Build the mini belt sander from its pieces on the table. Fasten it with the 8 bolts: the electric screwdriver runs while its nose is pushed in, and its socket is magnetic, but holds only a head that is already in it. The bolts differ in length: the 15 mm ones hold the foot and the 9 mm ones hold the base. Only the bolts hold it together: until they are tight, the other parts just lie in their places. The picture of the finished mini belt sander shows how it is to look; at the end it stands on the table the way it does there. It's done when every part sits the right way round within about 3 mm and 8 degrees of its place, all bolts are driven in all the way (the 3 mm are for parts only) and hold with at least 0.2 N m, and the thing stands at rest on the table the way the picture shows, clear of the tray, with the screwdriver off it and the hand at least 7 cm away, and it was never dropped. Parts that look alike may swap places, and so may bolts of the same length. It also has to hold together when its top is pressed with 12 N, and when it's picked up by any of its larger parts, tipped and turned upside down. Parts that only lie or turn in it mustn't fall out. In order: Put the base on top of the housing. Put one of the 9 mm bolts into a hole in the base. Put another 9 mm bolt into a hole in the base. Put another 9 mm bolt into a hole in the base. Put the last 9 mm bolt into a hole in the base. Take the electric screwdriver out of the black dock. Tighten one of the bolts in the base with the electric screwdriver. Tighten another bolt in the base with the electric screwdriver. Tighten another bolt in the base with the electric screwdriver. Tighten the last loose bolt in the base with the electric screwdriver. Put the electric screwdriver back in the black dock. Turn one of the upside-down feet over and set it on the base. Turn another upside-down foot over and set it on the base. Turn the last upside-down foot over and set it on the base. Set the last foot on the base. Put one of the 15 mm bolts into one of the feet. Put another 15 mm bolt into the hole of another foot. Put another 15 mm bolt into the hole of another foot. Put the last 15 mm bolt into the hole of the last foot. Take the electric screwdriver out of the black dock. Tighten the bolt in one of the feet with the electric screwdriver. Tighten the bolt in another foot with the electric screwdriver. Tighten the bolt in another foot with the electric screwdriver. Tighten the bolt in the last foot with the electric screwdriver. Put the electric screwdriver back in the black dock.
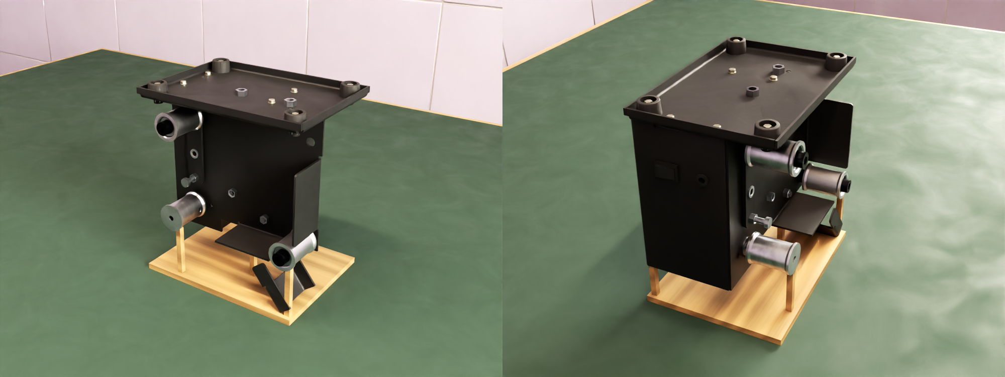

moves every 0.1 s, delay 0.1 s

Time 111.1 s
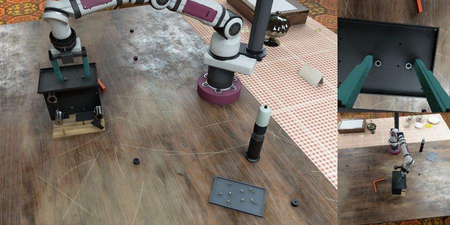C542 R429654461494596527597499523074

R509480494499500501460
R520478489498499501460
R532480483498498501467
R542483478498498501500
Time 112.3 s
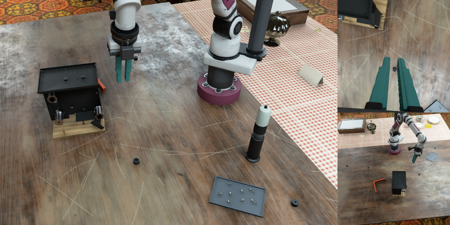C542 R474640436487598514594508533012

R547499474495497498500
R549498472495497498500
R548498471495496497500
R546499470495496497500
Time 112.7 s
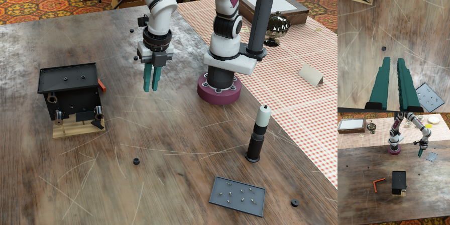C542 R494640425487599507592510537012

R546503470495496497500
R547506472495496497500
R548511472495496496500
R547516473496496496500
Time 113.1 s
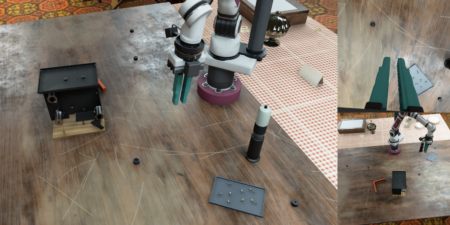C542 R513641413489599500590510542012

R543522475496496496500
R538527478496496495500
R536532481496496495500
R535536482496496496500
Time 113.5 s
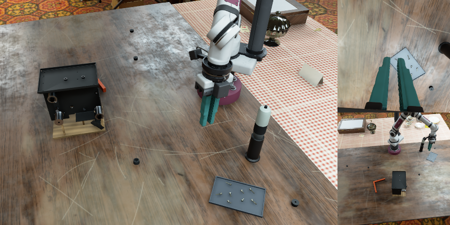C542 R530651402495600495588507547012

R533540482497496496500
R530543482497497495500
R526545484497497495500
R524545485498497496500
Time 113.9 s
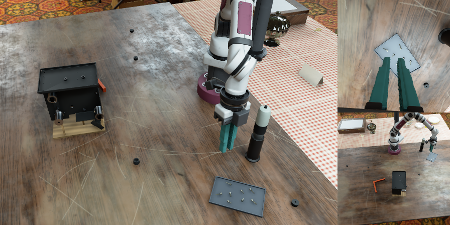C542 R544669395500600491586504551012

R523545486498497496500
R521544488498498496500
R517541490498498497500
R512536492498498498500
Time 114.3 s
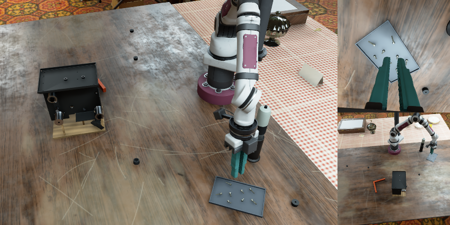C542 R553687390505599490584501554012

R507527495
R502519498
R500511499
hold
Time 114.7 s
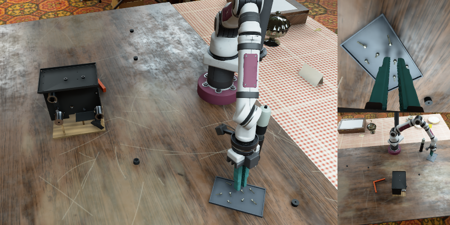C542 R555698388507599489583501556012

hold
hold
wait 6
R501502500
R502504501
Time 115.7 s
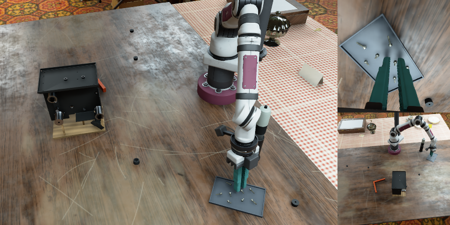C542 R555698388507599488583501556012

R502505501
R501504500
R500503500
R500503501
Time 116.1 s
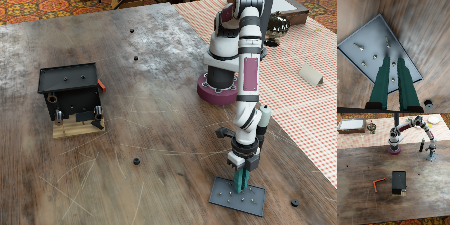C542 R556700388507599488583501556012

R500503501
R500502501
R500502501
R500503500
R500500500
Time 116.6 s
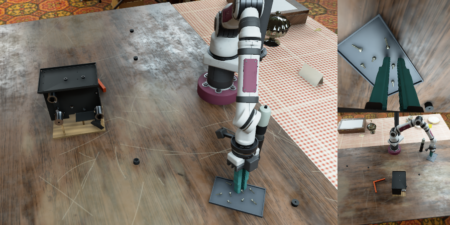C542 R556701388507599489583501556012

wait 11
R500501500
R500501500500500500488
hold
hold
hold
hold
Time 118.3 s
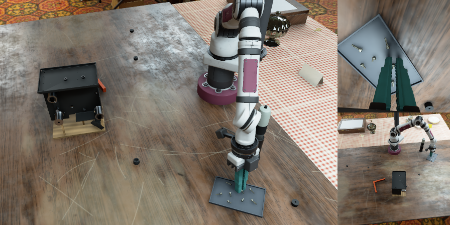C542 R556701388507599488583501556006

R500499500
R500497500
R500494501
R500492501
hold
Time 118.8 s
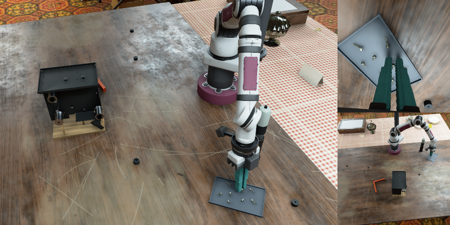C542 R556699389507599488583501556006

hold
hold
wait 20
R499495500
R498486499500499500500
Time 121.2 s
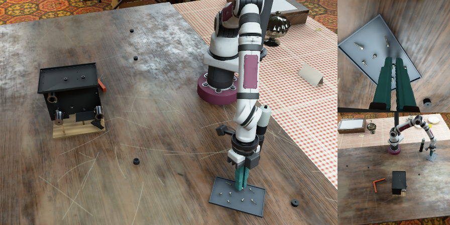C542 R556698389507599488583501556006

R494476501501498501500
R488465503502496502500
R482458507502495503500
R478455512503495504500
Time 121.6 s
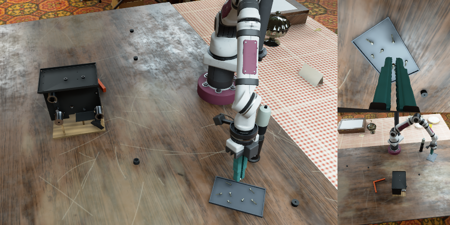C542 R552686389506599490581502559006

R475456515503496506500
R475456515504496506500
R474457516504496507500
R472458519504497508500
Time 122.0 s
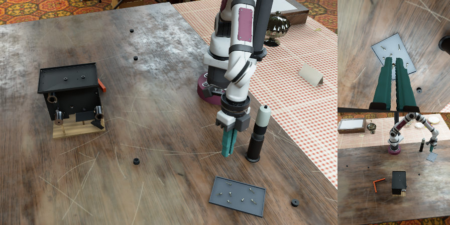C542 R542667396499600493577505564006

R471461522504498508500
R471464525505498508500
R468468527506499509500
R465472528506499510500
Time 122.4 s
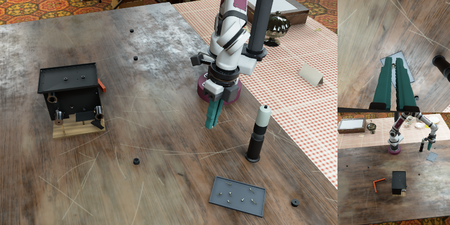C542 R530651406488599498574510567006

R462477529506499511500
R461481532507498512500
R459485534508498512500
R455488535509498513500
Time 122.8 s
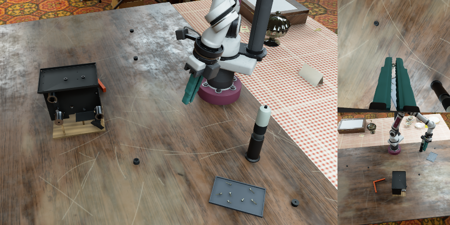C542 R514641419474596505570516570006

R454492534509498513500
R456495532510497513500
R455497531511497513500
R453500529511497513500
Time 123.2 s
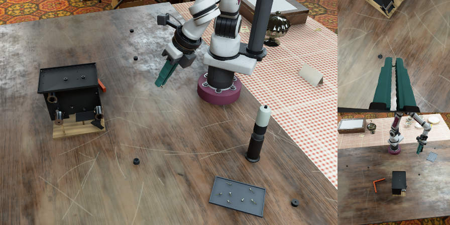C542 R495638433457589516564518574006

R452501529511497514500
R454500529511496514500
R455499529512496513500
R456498528513496513500
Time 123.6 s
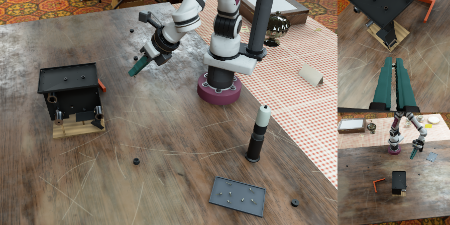C542 R475639446441577526558516580006

R455499527513496513500
R453500527512496512500
R451502526512496512500
R449504526513496512500
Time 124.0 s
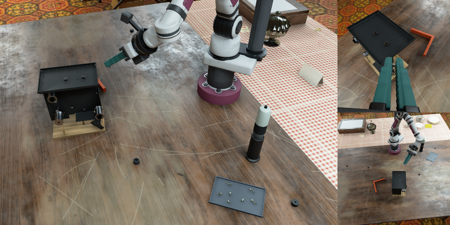C542 R456638458429560535551510585006

R451507523513496511500
R454510520512495510500
R461514517510495508500
R470518513507496506500
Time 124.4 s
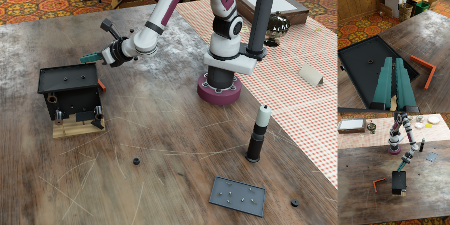C542 R435642468419543540545501589006

R480519508504497504500
R490517503502498502500
R497512501
hold
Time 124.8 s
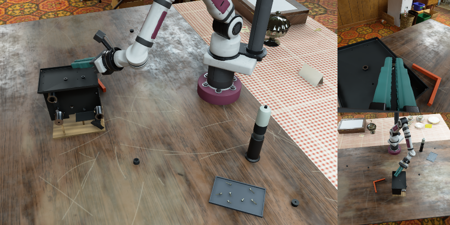C542 R428649471416536540542498591006

hold
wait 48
R500501499
R501502498
R501502498
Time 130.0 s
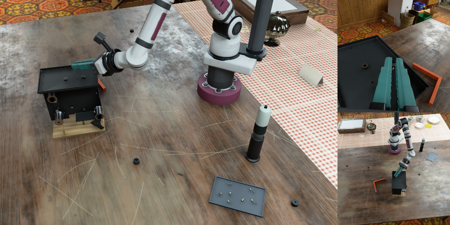C542 R428650471416537540542498591006

R501503499
hold
R500502499
hold
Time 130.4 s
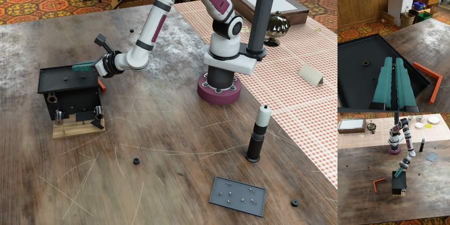C542 R429651470416536540542498591006

R500501500
R500502500
R500503500
R500503500
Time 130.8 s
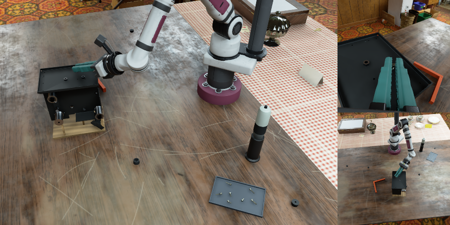C542 R429652470416536540542498591006

hold
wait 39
R500502500
R500500500
R500499501
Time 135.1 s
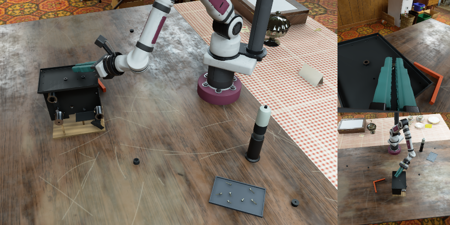C542 R429652470416536540542498591006

hold
hold
R500501500
hold
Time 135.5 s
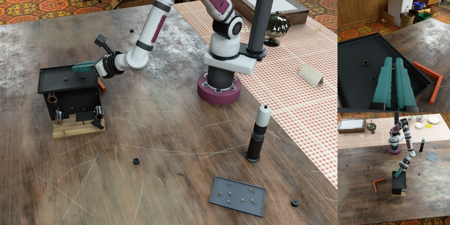C542 R429651470416537540542498591006

R500502501
hold
hold
hold
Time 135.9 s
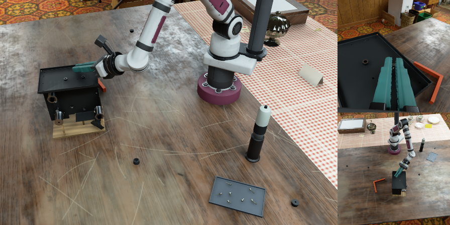C542 R429652470416537540542499591006

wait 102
R500501500
R500502500500500500514
R500501500500500500506
hold
hold
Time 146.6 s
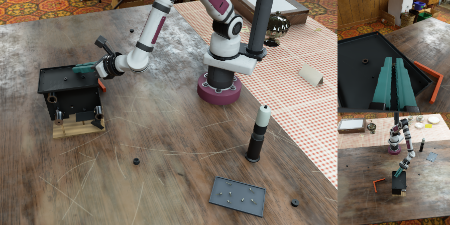C542 R429653470416537540542499591013

hold
hold
R500499500
R501494499
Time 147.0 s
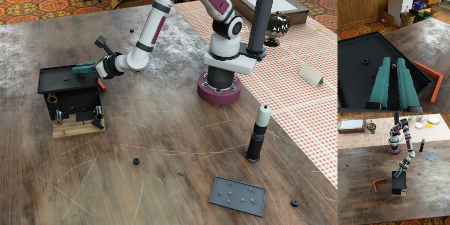C542 R429653470416537540542498591012

R504487498499501500500
R514481494496502499500
R525479489492504497500
R536481484488506495500
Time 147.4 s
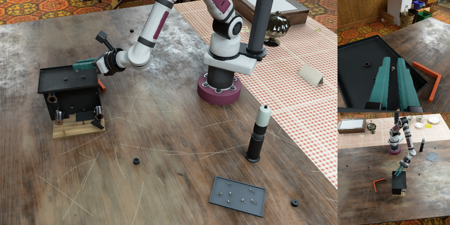C542 R431647469416538540543501590012

R542485479486507493500
R544490477485507492500
R545495476484507492500
R546498475484507491500
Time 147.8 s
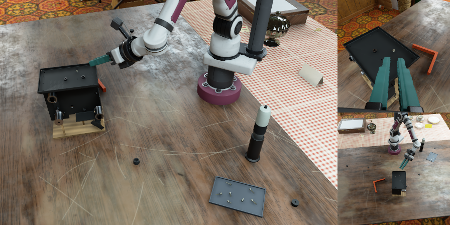C542 R448641461424552538552514585012

R546500474484507490500
R545502472484508490500
R546503470484508489500
R546502470484507489500
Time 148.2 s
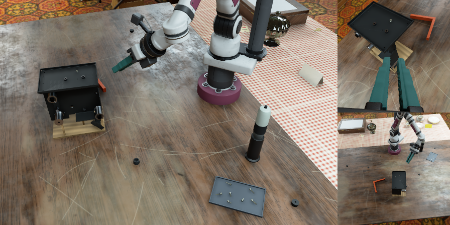C542 R468640449434569531562526574012

R546502472485507489500
R544502471486507488500
R542503469487507488500
R542503469488508488500
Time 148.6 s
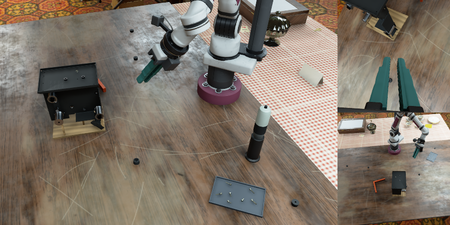C542 R487641437448583520573531561012

R543504468488507488500
R542506467488507488500
R540508467489506488500
R539513467491506488500
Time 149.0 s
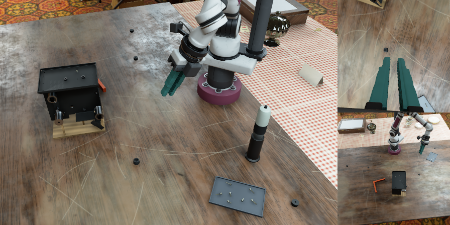C542 R504642423463593509584528547012

R537519466492505488500
R535524467492505489500
R534528469493504490500
R533531472494504491500
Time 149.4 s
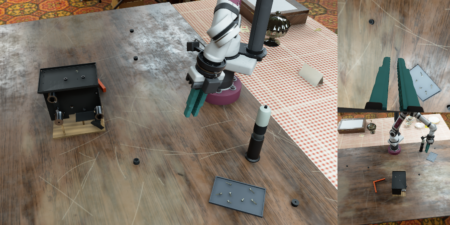C542 R520650409478598501591520537012

R531534475494505492500
R529537476494505492500
R528539476495505492500
R526541478495505493500
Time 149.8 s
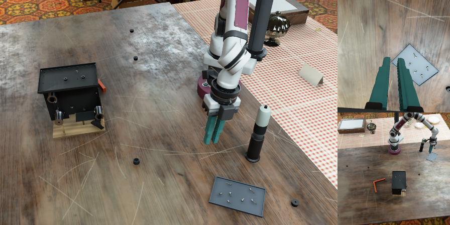C542 R533664397489599495595512530012

R524543481495505493500
R521543483496506494500
R518542486496506494500
R514538490497505496500
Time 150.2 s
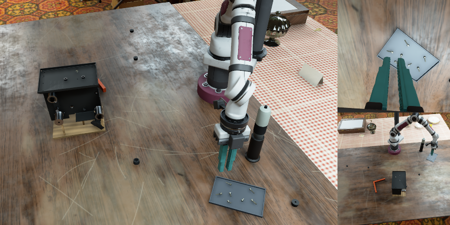C542 R543682389498599490598505522012

R509534494498504497500
R505526498498502498500
R503517500
R502508500
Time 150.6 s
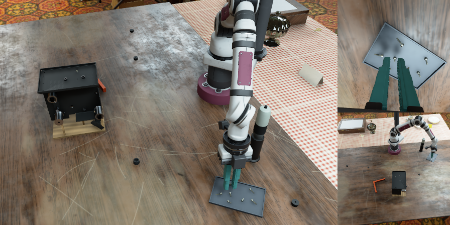C542 R548696386501599487599501516012

R500503500
hold
hold
hold
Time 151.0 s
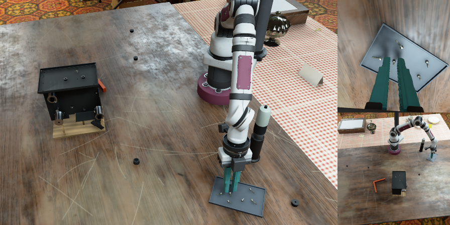C542 R548698386502599487599501516012

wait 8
R500503501500501500500
R500506501
R500506500
R500504500
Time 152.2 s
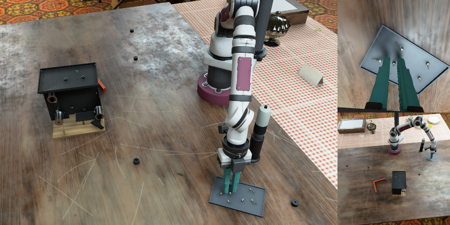C542 R548700386501599486599501515012

R501504500
R501504500
R500502500
R500501500500500500488
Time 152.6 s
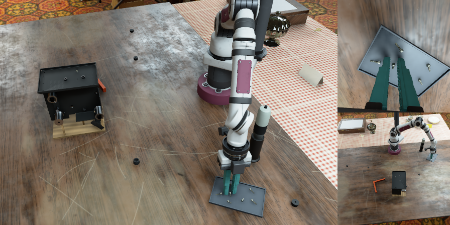C542 R548701386502599487599501515012

hold
hold
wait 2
R499499500
R500497501
